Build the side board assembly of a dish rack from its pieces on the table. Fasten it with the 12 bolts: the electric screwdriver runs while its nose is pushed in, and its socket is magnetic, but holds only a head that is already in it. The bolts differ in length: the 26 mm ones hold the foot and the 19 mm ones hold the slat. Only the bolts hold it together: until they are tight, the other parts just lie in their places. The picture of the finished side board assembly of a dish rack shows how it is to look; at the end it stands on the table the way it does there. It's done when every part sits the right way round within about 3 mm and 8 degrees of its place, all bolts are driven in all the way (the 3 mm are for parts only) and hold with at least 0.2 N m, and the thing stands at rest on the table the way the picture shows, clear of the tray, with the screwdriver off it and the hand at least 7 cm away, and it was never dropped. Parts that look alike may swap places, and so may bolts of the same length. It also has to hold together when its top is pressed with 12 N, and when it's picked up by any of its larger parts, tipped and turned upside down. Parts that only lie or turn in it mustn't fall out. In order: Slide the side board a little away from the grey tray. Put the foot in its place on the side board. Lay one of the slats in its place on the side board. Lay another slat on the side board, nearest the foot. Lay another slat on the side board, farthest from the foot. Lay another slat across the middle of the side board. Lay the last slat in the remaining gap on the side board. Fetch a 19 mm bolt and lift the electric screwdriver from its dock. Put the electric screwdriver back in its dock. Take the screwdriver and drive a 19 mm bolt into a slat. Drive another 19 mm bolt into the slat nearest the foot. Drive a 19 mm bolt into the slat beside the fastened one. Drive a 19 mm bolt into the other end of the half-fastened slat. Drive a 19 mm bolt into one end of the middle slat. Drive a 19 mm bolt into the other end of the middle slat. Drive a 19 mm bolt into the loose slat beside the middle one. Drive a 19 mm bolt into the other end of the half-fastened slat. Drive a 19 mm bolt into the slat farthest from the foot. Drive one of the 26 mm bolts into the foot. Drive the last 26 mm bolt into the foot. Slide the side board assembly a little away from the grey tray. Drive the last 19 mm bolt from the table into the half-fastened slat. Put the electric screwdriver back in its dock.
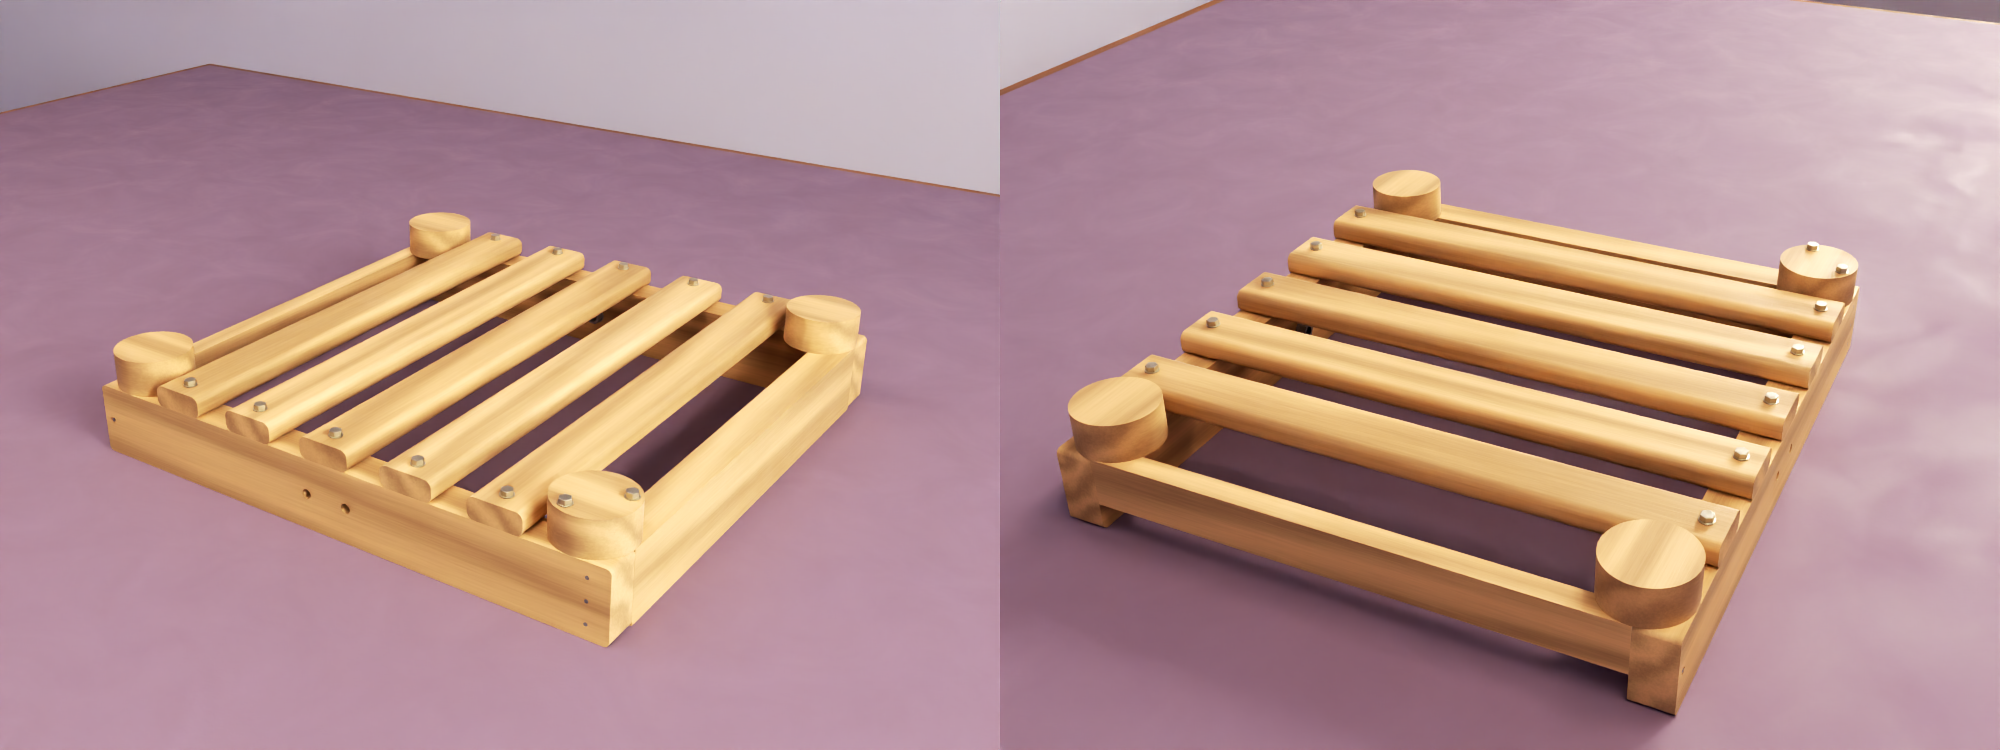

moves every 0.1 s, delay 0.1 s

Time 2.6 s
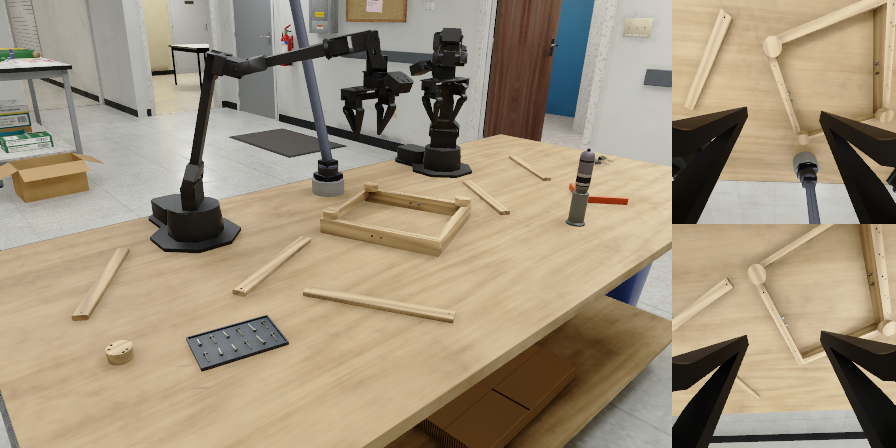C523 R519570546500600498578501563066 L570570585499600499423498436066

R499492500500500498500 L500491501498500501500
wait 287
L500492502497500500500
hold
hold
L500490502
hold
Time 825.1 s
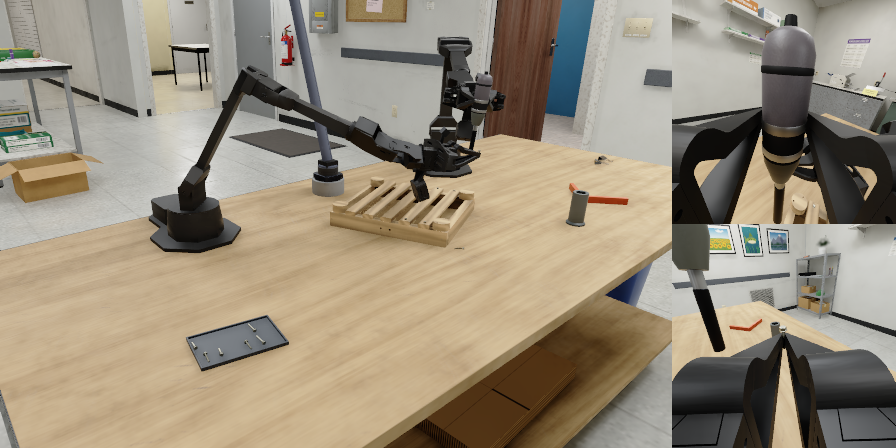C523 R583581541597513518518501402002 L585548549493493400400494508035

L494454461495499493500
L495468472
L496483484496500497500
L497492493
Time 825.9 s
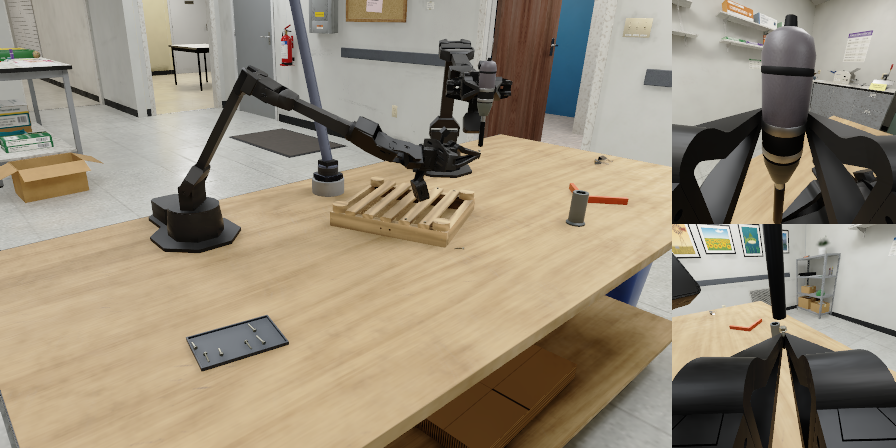C523 R583581541597513518518501402002 L584543537493492401400501507035

hold
hold
hold
hold
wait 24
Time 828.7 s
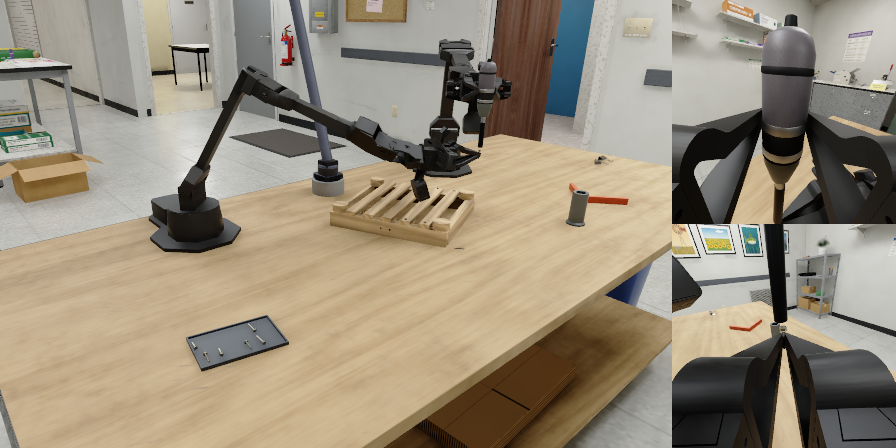C523 R583581541597513518518501402002 L584543537493493401400501507035

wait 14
R501486501 L499489502498500500500
R500482501500500496500 L500492501499500501500
R500481501 L500495500
L499497498500500501500
R500481502 L499495498499500499500
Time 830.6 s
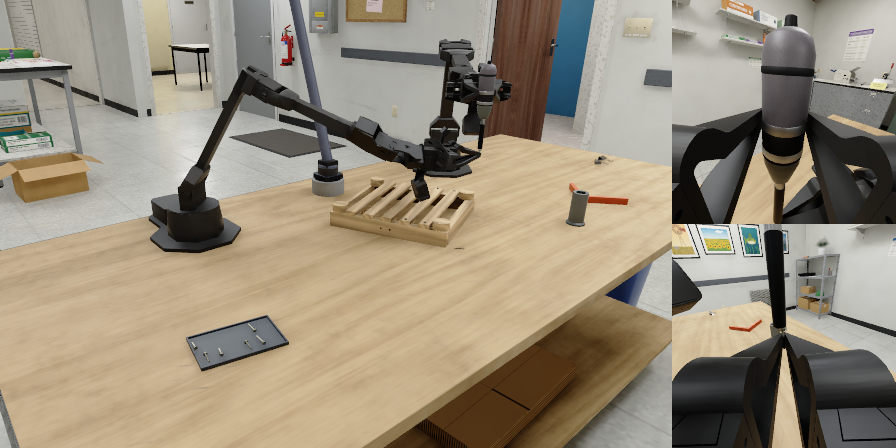C523 R583581541598513518518501402002 L584544537493494400400500507035

L499493499498500498500
L499493499497500499500
L500493499497500503500
L500493500497500502500
L500493500497500500500
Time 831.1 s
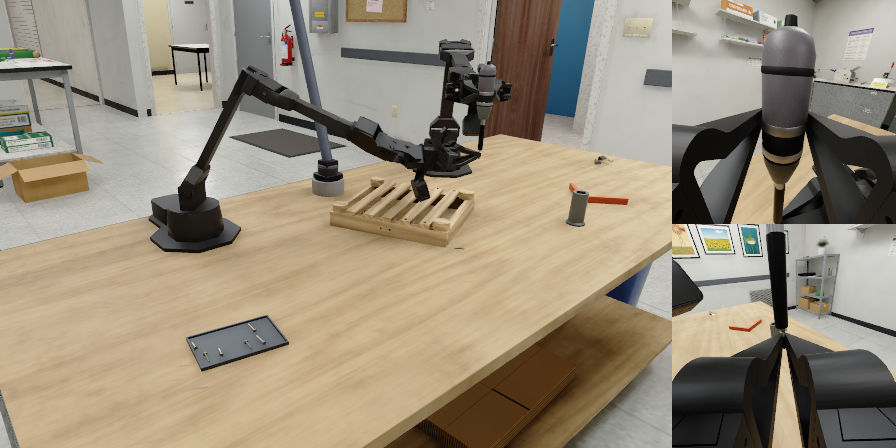C523 R583581541598513518518501402002 L583545537493493400400501507035

L500490501
L500490501497500502500
R499473503500499495500 L500491501498500503500
R497463504499499493500 L500492501498500501500
R496458504499499492500
L499492501498500500500
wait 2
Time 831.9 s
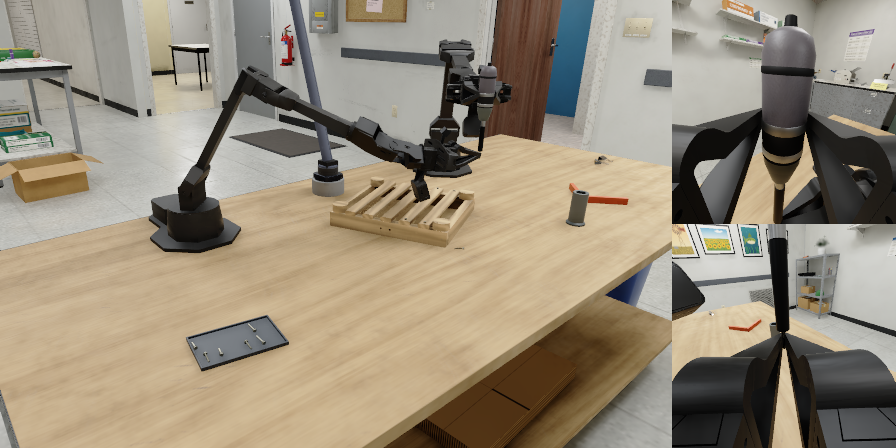C523 R583581540598513518518501402002 L584545536493493400400500507035

hold
hold
hold
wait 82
R497458504500499492515
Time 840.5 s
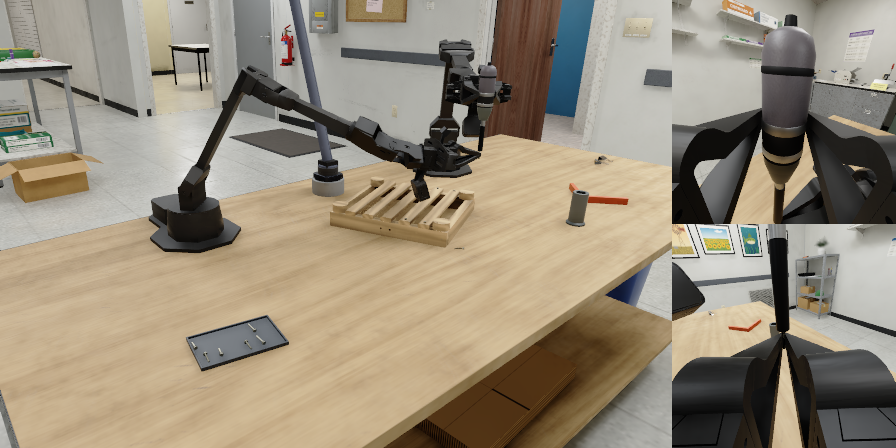C523 R583581540598513518518501402003 L584545536493493400400501507035

R497458504500499492510
L500492501
hold
R496459503500500492496 L500490502
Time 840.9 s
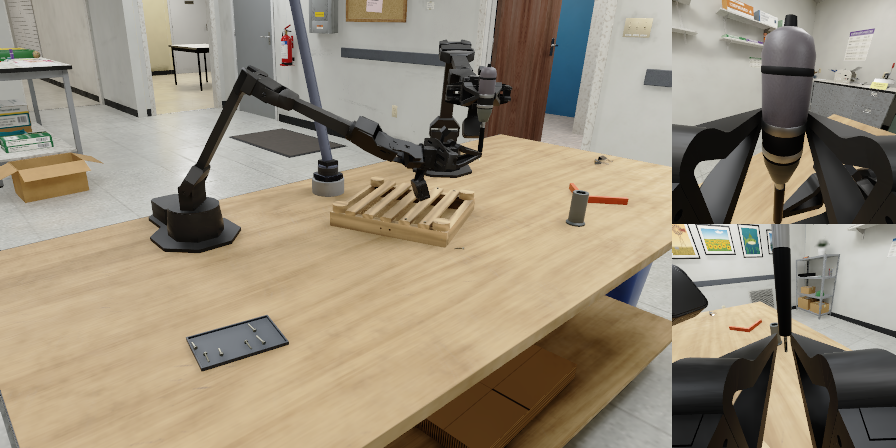C523 R583581541598513518518501402012 L583546536493494400400501507035

R494457501 L500487502497500500500
R489454501499500492506 L500485503496500500500
R479453499498499492500 L499485503
R469453496497499492500 L496486503
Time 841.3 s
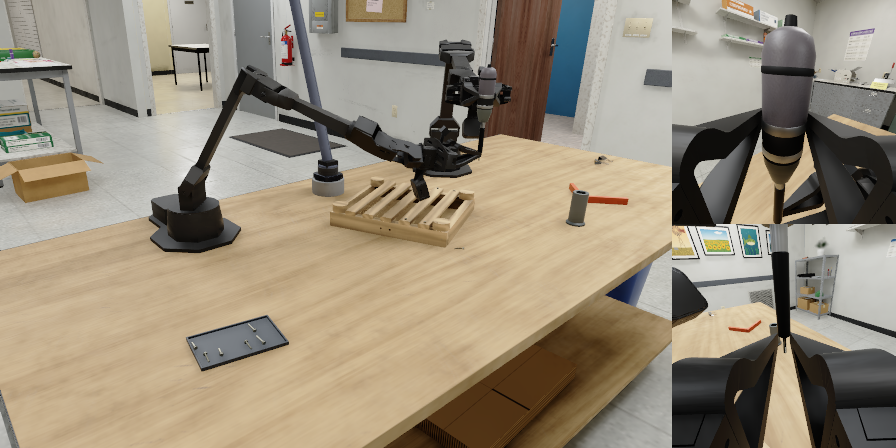C523 R581580540598513518518500402012 L583546536493493400400500507035

R461456489492498491500 L487492504496502500500
R457463482486496491500 L475499505496505500500
R457474473477494492500 L457509507496508501500
R459479466469492493500 L443518508496510501500
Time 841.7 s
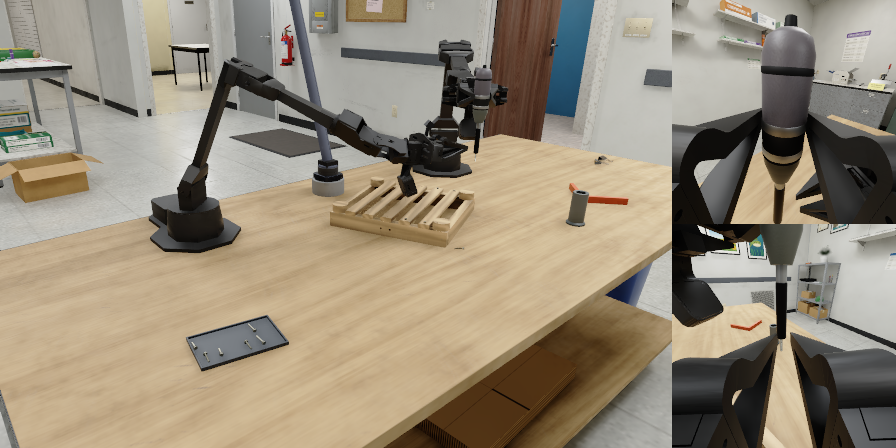C523 R571576536597511520522488403012 L578548537490492401400501510035

R460482460463491494500 L434523510496512501500
R460486456460490495500 L430526511496513501500
R460490453458489496500 L430526512496513501500
R459494451458488498500 L430526512496513501500
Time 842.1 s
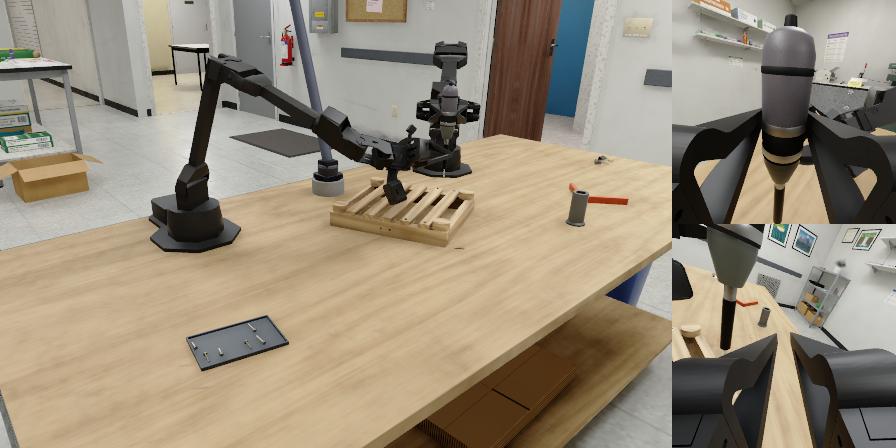C523 R560578522595519525531451419012 L558559539478491403402500522035

R457497448458487500500 L432524511496512501500
R455500445459487502500 L435522511495512502500
R456507444461487504500 L445523511496510502500
R459513445465487506500 L456522510496509502500
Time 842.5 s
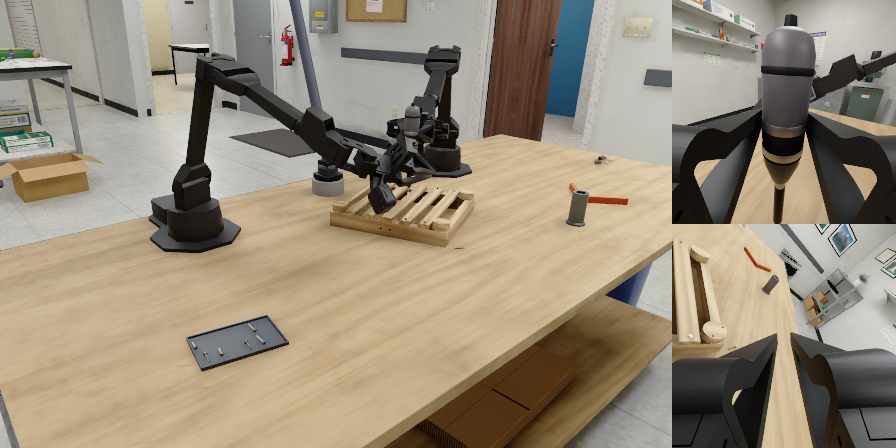C523 R547586506589536527545426451012 L539570541467490406406501534035

R460513444467487507500 L470519507
R459515441468487509500 L483515505
R456519439469487511500 L492509504
R453521439471487513500 L497503503
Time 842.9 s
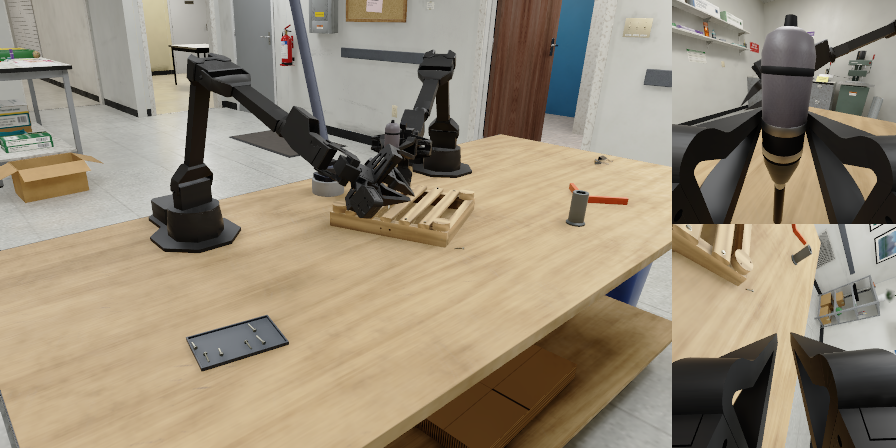C523 R534592489581554524558420485012 L532579543462489408407501538035

R451520440473487514500 L498497502
R451520440475488516500
R450522441478489517500
R448524443480490517500
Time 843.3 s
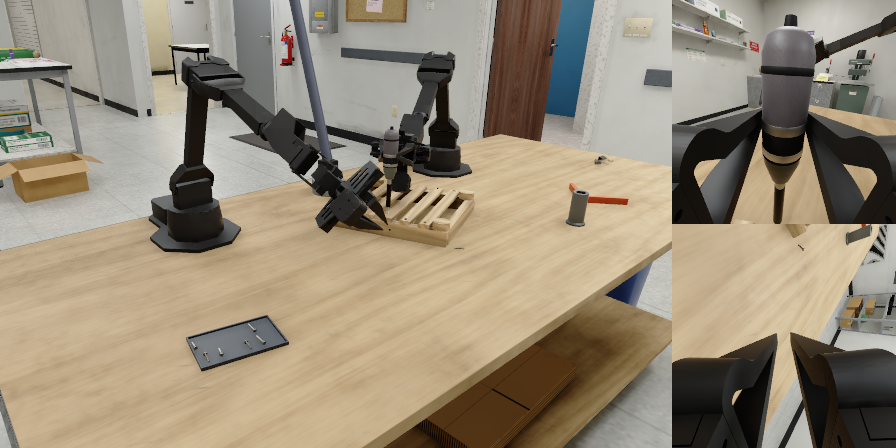C523 R519600471566573517571432514012 L531581543462489408407501538035

R446525444483490518500
R445525445484490519500
R444524445486491519500
R443522445487491520500
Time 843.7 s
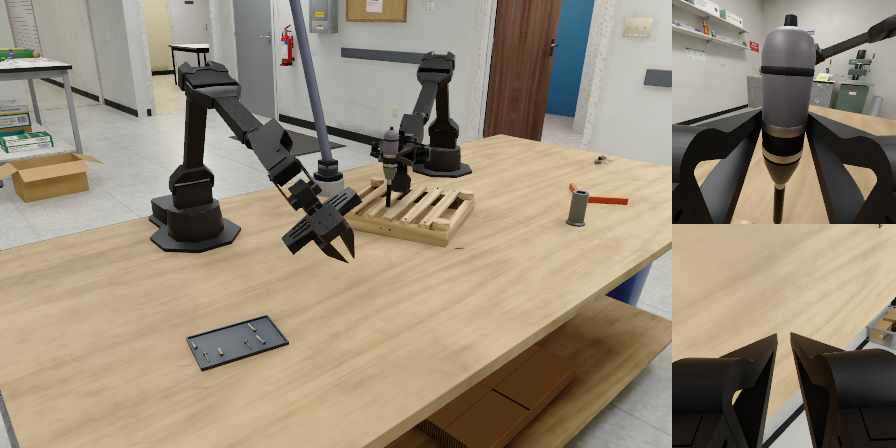C523 R502610455548587510581452533012 L531581543462489408407501538035

R441520446488491520500
R440518448489491521500
R440515449490492521500
R440512450491493521500
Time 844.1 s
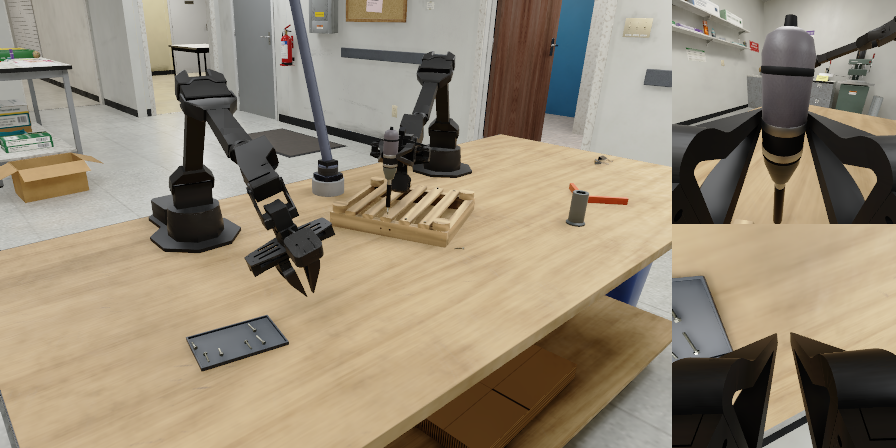C523 R484618440525597504586476545012 L531581543462489408407501538035

R444510454492494520500
R449509460493495518500
R462511470495496514500
R475513480
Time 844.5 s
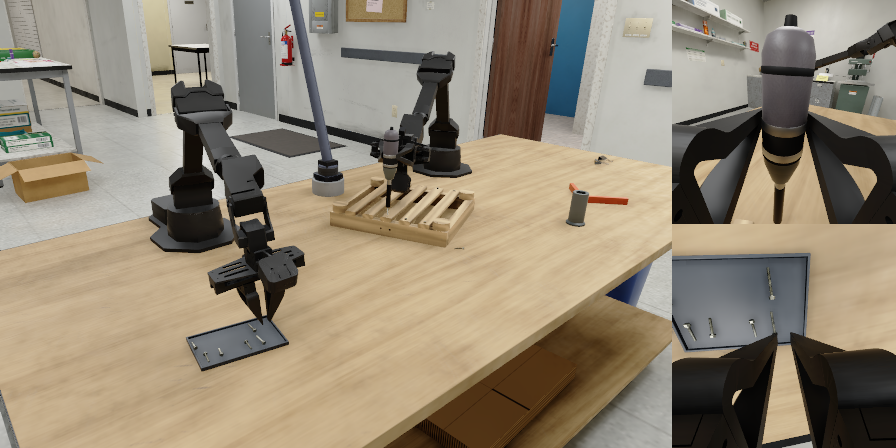C523 R467623428505600499586496551012 L531581543462489408407501538035

R487511488498499504500
R494507491
R498502493
R499498494497500500500
